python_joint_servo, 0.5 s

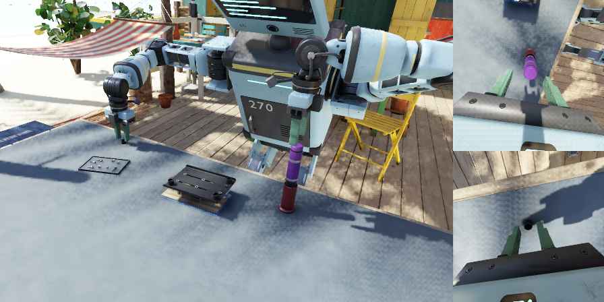R joints 111 102 -95 113 86 -75 9, 333 -553 29, 0 -1 -100, -5 100 -1, 34. L joints 153 43 -99 123 115 -88 -12, 396 164 244, 1 0 -100, -100 0 -1, 64. Torso joints 343. Base. Camera 1109 324 566, -78 -40 -47, -47 88 4
right.servo_j([1.942, 1.774, -1.665, 1.975, 1.492, -1.308, 0.160])
right.gripper.move(0.034)
left.servo_j([2.663, 0.756, -1.728, 2.148, 2.015, -1.545, -0.216])
left.gripper.move(0.064)
torso.move(0.343)
base.move(0.000, 0.000, 0.000)

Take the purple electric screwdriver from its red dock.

right.servo_j([1.922, 1.771, -1.685, 1.972, 1.479, -1.271, 0.164])
right.gripper.move(0.037)
